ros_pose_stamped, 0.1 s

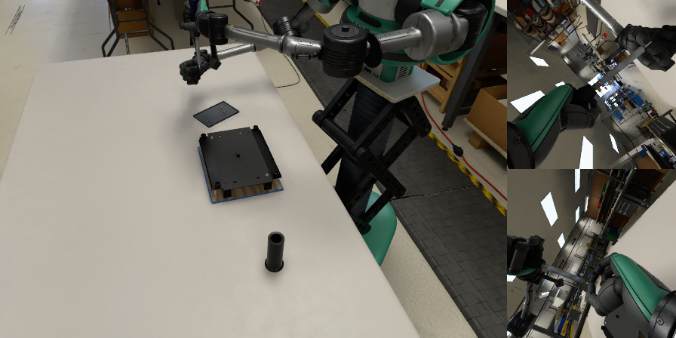R 489 -279 239, -11 94 33, 99 13 -2, 0, tips 18 40 106, 19 52 108, 6 45 63, -10 43 56, -22 42 51. L 528 -331 389, 62 -78 -5, 78 61 12, 0, tips 35 -64 102, 20 -38 67, 6 -37 67, -9 -33 63, -22 -32 60. Base. Camera 865 750 819, -36 -64 -68, -88 48 1
right_pose: {position: {x: 0.4886, y: -0.2785, z: 0.2393}, orientation: {x: -0.390, y: -0.430, z: -0.533, w: 0.616}}
right_gripper: {position: 0.0000}
right_thumb: {thumb_x: 0.0175, thumb_y: 0.0401, thumb_z: 0.1058}
right_index: {index_x: 0.0194, index_y: 0.0522, index_z: 0.1081}
right_middle: {middle_x: 0.0063, middle_y: 0.0454, middle_z: 0.0626}
right_ring: {ring_x: -0.0102, ring_y: 0.0431, ring_z: 0.0561}
right_little: {little_x: -0.0218, little_y: 0.0416, little_z: 0.0509}
left_pose: {position: {x: 0.5284, y: -0.3307, z: 0.3888}, orientation: {x: 0.355, y: 0.633, z: -0.263, w: 0.635}}
left_gripper: {position: 0.0000}
left_thumb: {thumb_x: 0.0349, thumb_y: -0.0641, thumb_z: 0.1025}
left_index: {index_x: 0.0200, index_y: -0.0383, index_z: 0.0670}
left_middle: {middle_x: 0.0056, middle_y: -0.0371, middle_z: 0.0670}
left_ring: {ring_x: -0.0094, ring_y: -0.0332, ring_z: 0.0627}
left_little: {little_x: -0.0219, little_y: -0.0316, little_z: 0.0599}
base: {forward: 0.0000, left: 0.0000, turn_left: 0.000}

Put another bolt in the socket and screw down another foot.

right_pose: {position: {x: 0.4875, y: -0.2782, z: 0.2389}, orientation: {x: -0.365, y: -0.451, z: -0.498, w: 0.645}}
right_thumb: {thumb_x: 0.0185, thumb_y: 0.0461, thumb_z: 0.1028}
right_index: {index_x: 0.0204, index_y: 0.0472, index_z: 0.1061}
right_middle: {middle_x: 0.0063, middle_y: 0.0455, middle_z: 0.0627}
right_ring: {ring_x: -0.0107, ring_y: 0.0427, ring_z: 0.0557}
right_little: {little_x: -0.0211, little_y: 0.0408, little_z: 0.0517}
left_pose: {position: {x: 0.5283, y: -0.3306, z: 0.3896}, orientation: {x: 0.355, y: 0.634, z: -0.263, w: 0.635}}
left_thumb: {thumb_x: 0.0346, thumb_y: -0.0650, thumb_z: 0.1017}
left_index: {index_x: 0.0203, index_y: -0.0452, index_z: 0.0589}
left_middle: {middle_x: 0.0054, middle_y: -0.0461, middle_z: 0.0590}
left_ring: {ring_x: -0.0106, ring_y: -0.0432, ring_z: 0.0527}
left_little: {little_x: -0.0229, little_y: -0.0416, little_z: 0.0469}
